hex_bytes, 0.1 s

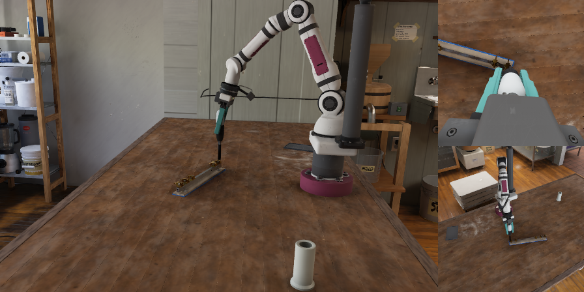R 7 317 1457, -23 97 4, 25 2 97, 30. Camera 470, 1 25 97, 100 -2 0

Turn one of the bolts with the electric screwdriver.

8027FE7ED800800800BF8
